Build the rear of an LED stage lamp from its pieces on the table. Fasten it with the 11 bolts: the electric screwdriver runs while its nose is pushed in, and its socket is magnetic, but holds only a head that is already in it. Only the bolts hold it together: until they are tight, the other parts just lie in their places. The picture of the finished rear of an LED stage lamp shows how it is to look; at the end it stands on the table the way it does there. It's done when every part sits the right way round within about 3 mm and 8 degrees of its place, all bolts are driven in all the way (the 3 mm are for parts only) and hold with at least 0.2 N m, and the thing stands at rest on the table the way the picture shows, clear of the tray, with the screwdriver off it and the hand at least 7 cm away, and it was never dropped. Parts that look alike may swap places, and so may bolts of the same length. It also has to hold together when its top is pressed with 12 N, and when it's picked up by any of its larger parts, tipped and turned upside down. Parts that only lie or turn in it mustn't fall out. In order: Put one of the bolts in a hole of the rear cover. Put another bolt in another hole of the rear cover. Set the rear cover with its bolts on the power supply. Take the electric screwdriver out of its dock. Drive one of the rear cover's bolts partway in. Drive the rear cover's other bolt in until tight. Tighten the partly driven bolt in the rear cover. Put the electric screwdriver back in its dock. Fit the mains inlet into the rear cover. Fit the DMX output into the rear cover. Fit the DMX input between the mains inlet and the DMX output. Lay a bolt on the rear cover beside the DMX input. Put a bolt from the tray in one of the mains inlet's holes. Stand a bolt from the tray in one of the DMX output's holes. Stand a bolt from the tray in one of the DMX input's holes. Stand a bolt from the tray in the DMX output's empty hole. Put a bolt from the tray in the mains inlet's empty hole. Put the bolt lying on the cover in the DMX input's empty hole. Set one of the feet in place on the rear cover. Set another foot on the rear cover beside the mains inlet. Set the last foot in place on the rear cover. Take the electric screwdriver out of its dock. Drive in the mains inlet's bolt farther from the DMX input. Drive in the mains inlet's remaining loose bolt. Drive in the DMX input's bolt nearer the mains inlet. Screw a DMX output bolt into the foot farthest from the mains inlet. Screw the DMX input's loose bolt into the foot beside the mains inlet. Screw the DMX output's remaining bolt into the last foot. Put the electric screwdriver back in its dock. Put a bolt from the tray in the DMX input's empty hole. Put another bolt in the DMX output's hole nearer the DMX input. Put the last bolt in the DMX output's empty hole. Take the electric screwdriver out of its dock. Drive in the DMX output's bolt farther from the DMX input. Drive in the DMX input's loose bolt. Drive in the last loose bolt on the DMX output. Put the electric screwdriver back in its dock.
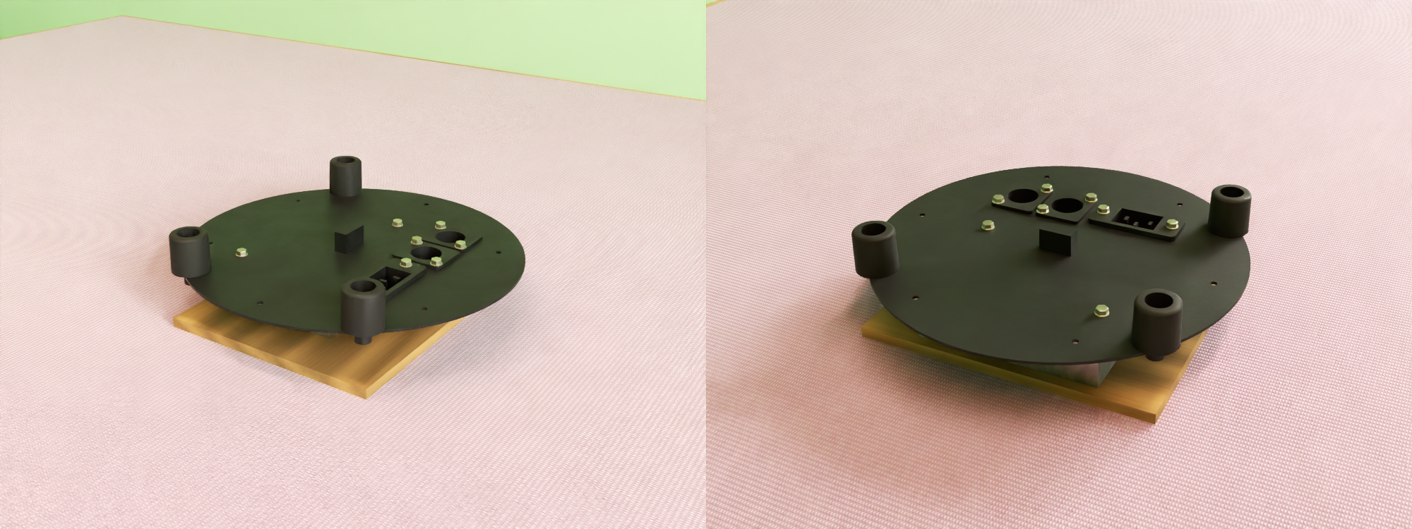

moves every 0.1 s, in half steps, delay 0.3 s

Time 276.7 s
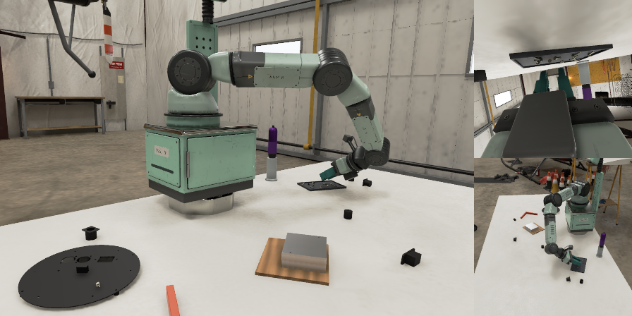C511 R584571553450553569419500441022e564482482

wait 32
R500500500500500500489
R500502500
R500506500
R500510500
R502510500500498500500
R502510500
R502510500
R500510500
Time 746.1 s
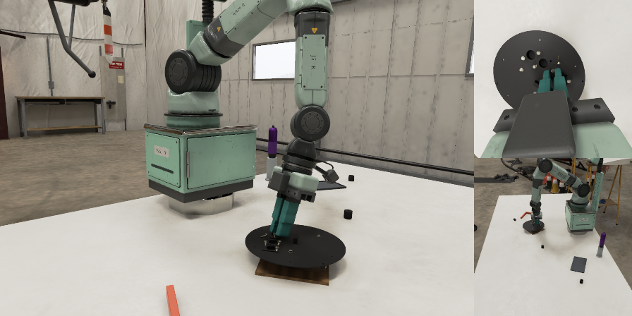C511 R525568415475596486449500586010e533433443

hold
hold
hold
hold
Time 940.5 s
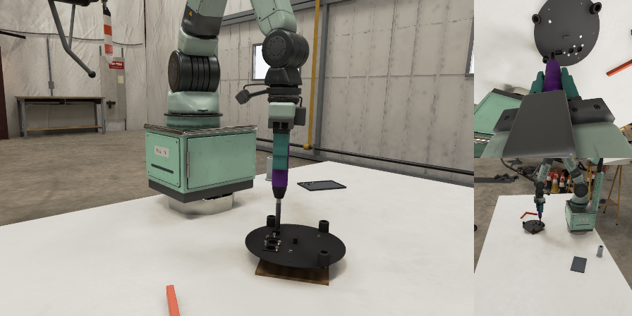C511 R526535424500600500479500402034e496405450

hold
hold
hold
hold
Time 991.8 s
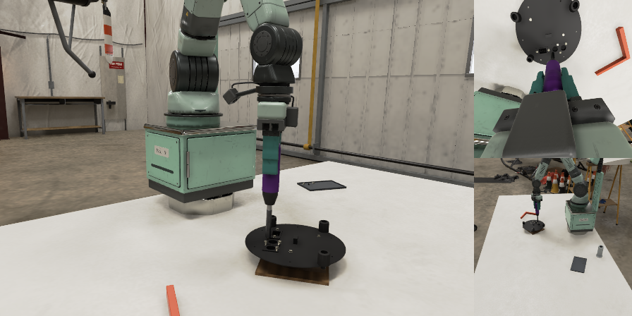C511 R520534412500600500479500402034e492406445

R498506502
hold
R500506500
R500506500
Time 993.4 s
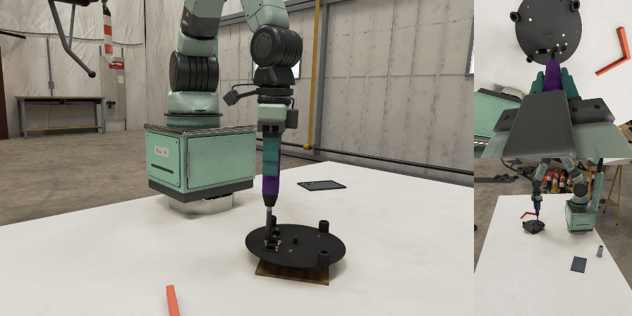C511 R520535412499600500480500402034e493407444

hold
R500506502
hold
R500508500
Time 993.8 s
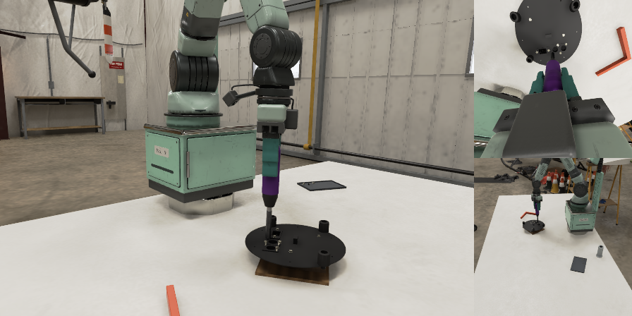C511 R520535412500600500480500402034e493407444

hold
hold
hold
hold
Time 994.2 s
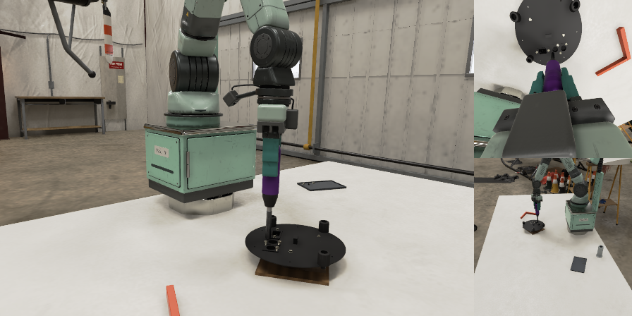C511 R520536412499600500480500402034e493407444

hold
R498508502
hold
hold
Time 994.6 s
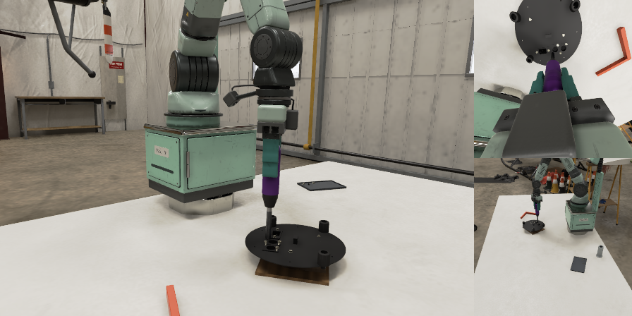C511 R520536412499600500480500402034e493407444

hold
R500508500
hold
hold
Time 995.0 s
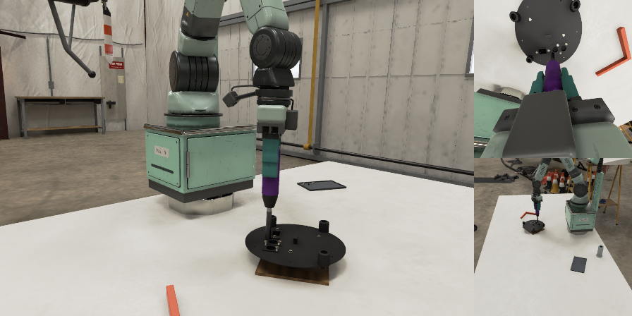C511 R520536412500600500480500402034e493407444

hold
hold
hold
hold
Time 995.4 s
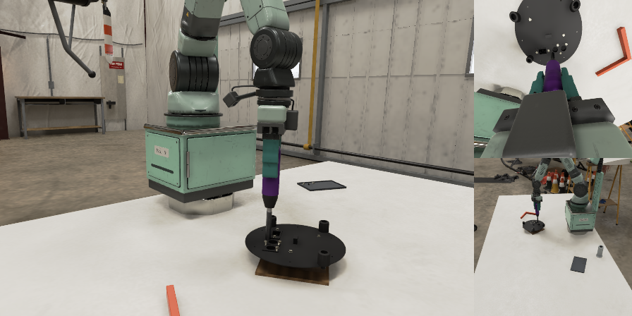C511 R520536412500600500480500402034e493407444

hold
hold
hold
hold
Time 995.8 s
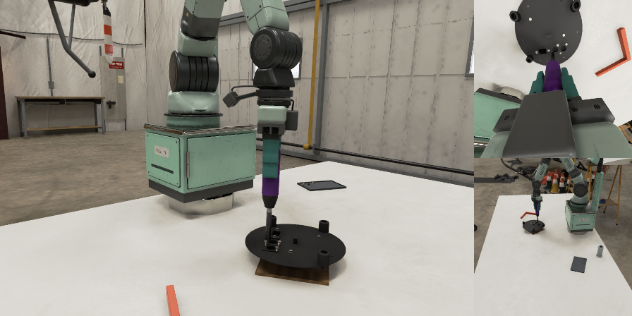C511 R520536412500600500480500402034e493407444

hold
hold
hold
hold
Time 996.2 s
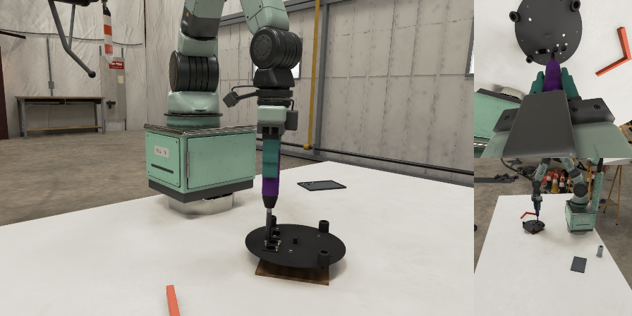C511 R520536412500600500480500402034e493407444

hold
hold
hold
hold
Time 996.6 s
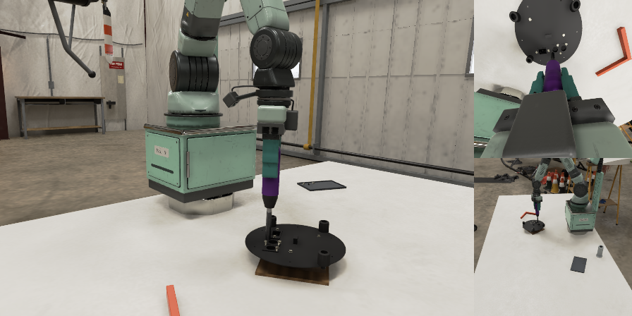C511 R520536412500600500480500402034e493407444

hold
hold
hold
hold
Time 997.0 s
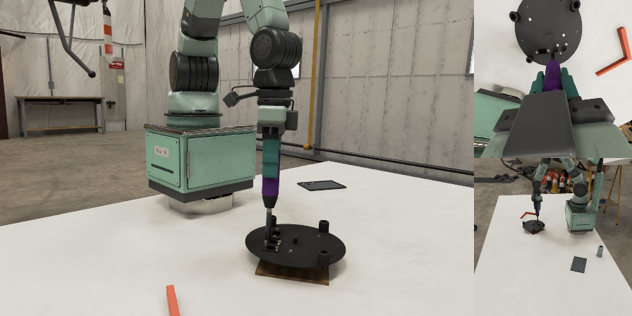C511 R520536412500600500480500402034e493407444

hold
hold
hold
hold
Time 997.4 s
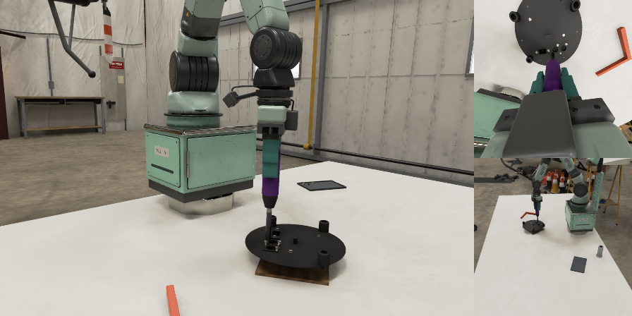C511 R520536412500600500480500402034e493407444

hold
hold
hold
hold
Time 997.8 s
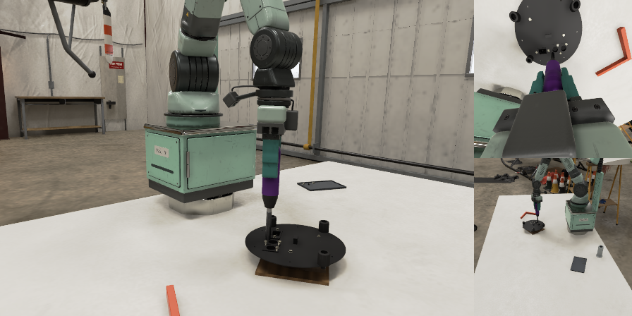C511 R520536412500600500480500402034e493407444

hold
hold
hold
hold
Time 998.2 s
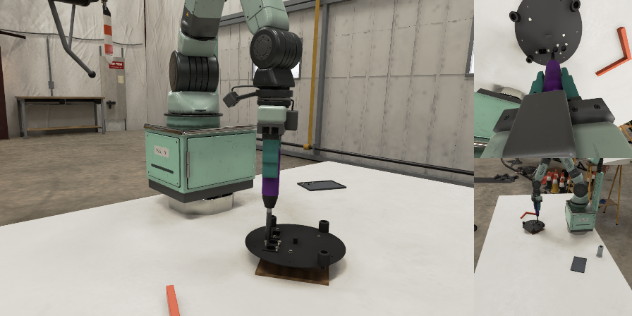C511 R520536412500600500480500402034e493407444

hold
hold
hold
hold
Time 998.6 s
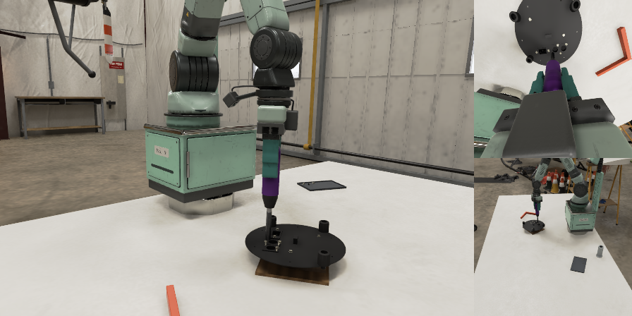C511 R520536412500600500480500402034e493407444

hold
R500502500
R500496500
R500486498
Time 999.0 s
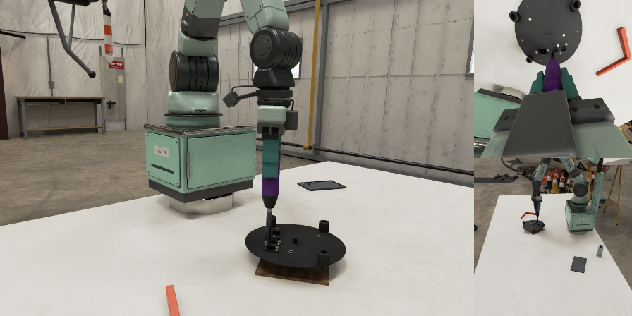C511 R520536412500600500480500402034e493407444

R502478492
R507474474
R512478457
R514490449
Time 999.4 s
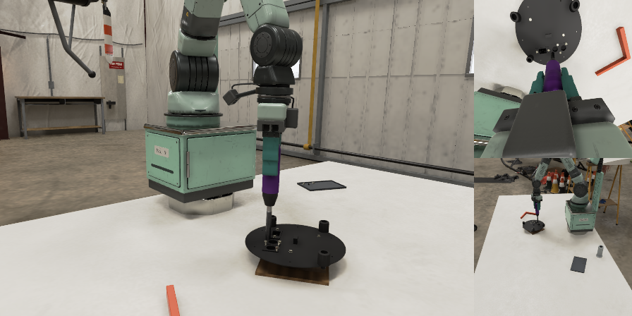C511 R520533411500600500479500402034e492406445

R512500451
R509504468
R503506484
hold
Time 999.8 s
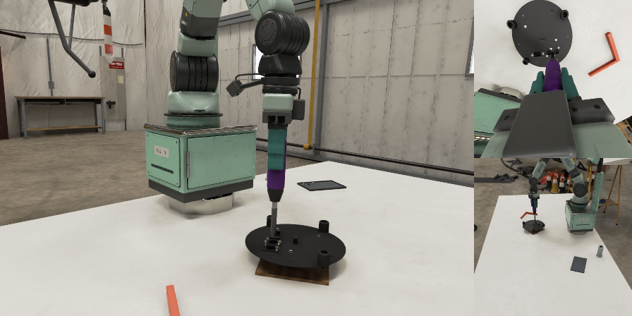C511 R523531401500600500479500402034e492408441

R500500498
hold
hold
hold
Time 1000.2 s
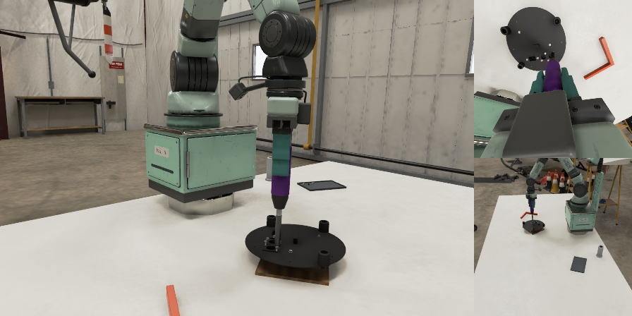C511 R523532399500600500479499402034e492409440

hold
hold
hold
hold
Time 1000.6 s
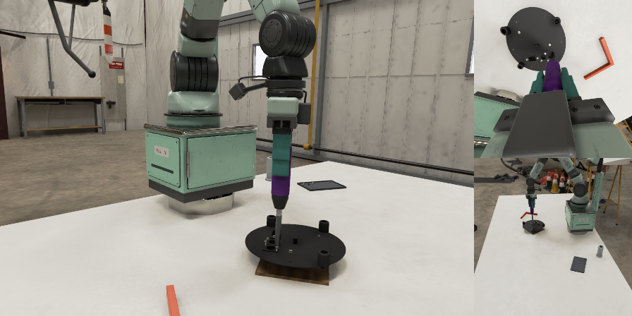C511 R523532399500600500479499402034e492409440

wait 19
R500500500
R500502500
R500504500
R500504500
R500502500
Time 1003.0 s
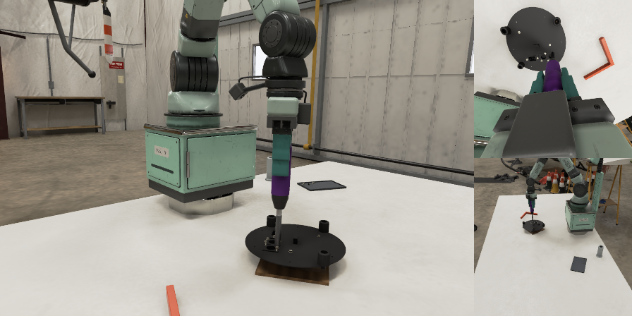C511 R523532399500600500479499402034e492410440

R500502500
R500502500
R500498500
hold
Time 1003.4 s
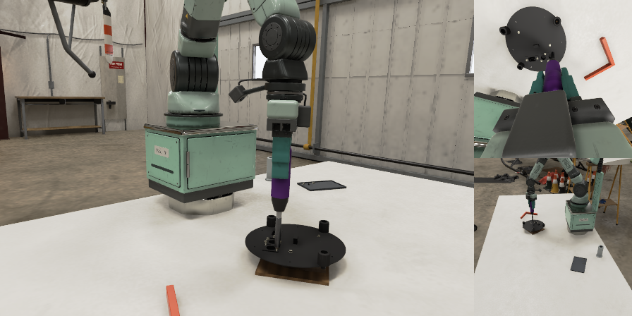C511 R523533399500600500479500402034e493410439

hold
hold
hold
hold
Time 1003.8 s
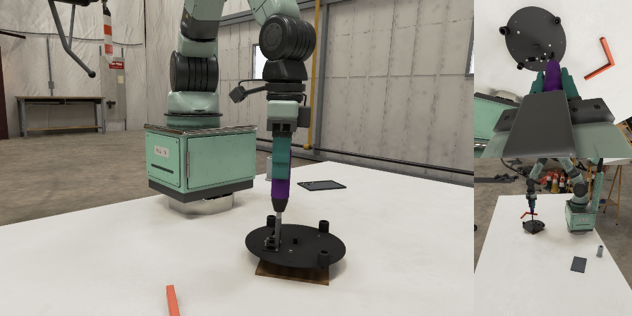C511 R523533399499600499479499402034e493410439

hold
R500500500
R500502500
R500504500
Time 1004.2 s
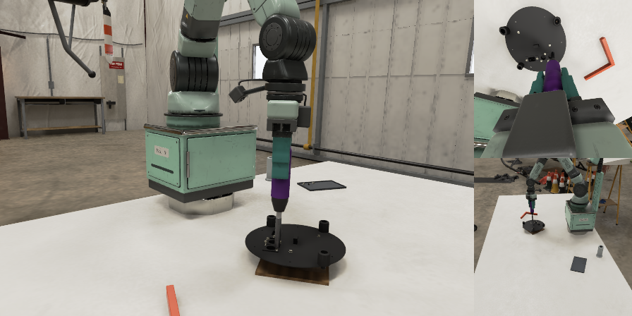C511 R523533399499600499479499402034e493410439

R500504500
R500506500
hold
R500500500
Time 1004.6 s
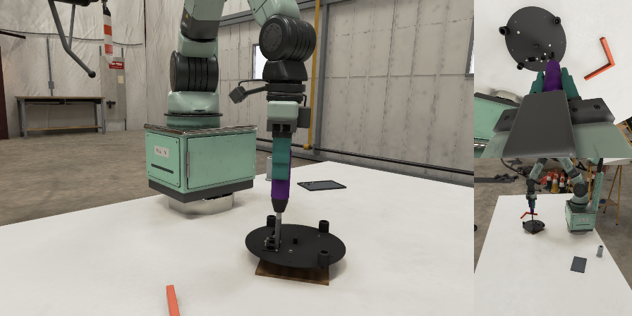C511 R523534399499600500479499402034e493410439

R500494500
hold
R498496500
R498498498
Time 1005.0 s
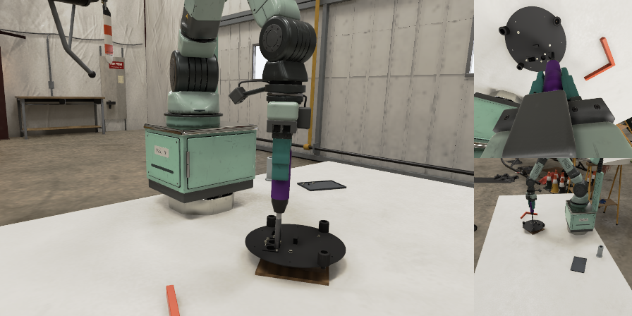C511 R523533399499600500479500402034e493410439

R498498498
hold
R500500500
hold
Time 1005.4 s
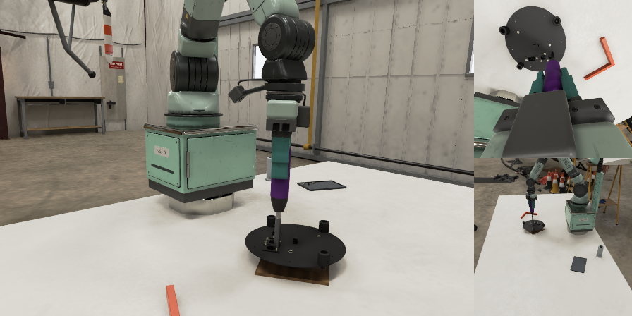C511 R523533399500600500479499402034e493410439

hold
hold
hold
hold
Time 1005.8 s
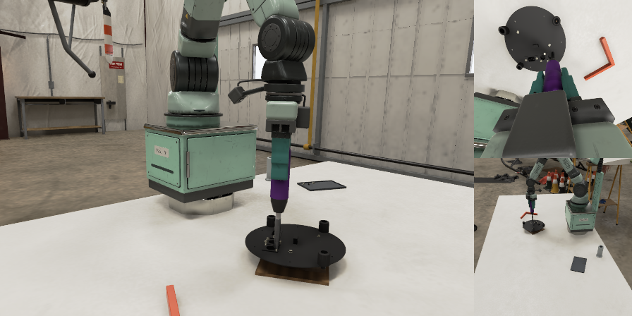C511 R523534399500600500479500402034e493410439

hold
hold
R500496500
R500492500
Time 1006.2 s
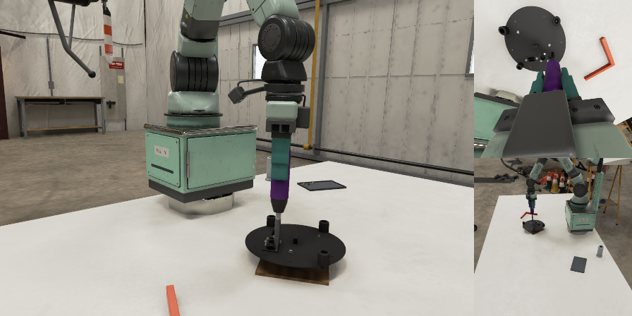C511 R523534399500600500479500402034e493410439

R500488500
R504480498
R512472493
R525468485
